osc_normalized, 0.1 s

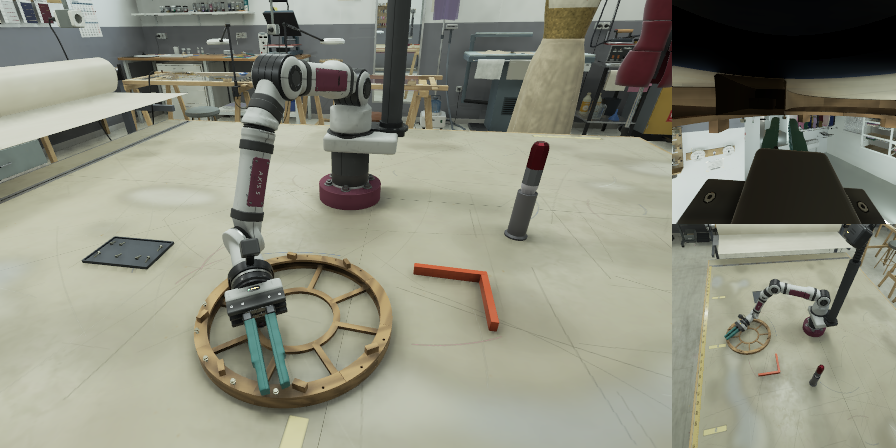R 623 3 39, 83 49 -25, -50 87 6, 13. Camera 882 136 418, -85 -17 -49, -19 98 -1

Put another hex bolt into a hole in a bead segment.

[-0.009, -0.022, 0.032, -0.044, -0.003, 0.007, 0.67]
